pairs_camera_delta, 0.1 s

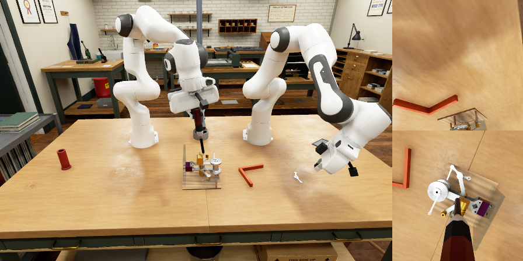R 3 -65 912, 16 90 42, -91 30 -29, 28. L 467 138 860, -50 72 49, -44 29 -85, 10. Camera 674, -1 -90 -43

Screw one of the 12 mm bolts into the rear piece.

R: position x=-22 y=-6 z=+17 rotation rx=+1.1 ry=+1.3 rz=+7.1 grip=-28 | L: position x=+52 y=+4 z=+7 rotation rx=-3.6 ry=+5.3 rz=+0.7
